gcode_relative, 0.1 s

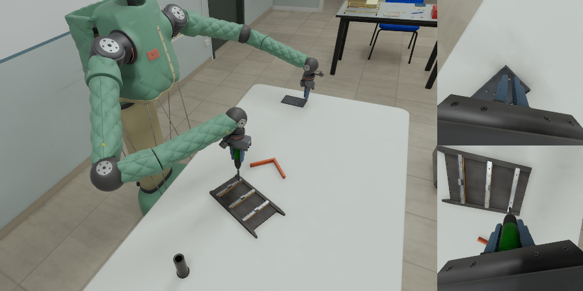R 668 -222 169, 0 0 -100, -100 0 0, 31. L 767 588 43, 0 0 -100, 51 -86 0, 11. Camera 1070 -1028 1011, -40 65 -65, 88 46 -8

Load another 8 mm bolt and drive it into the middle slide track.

T1 G91 G1 X0.0 Y-0.1 Z-0.6 A0.0 B0.0 C0.0 S0.0
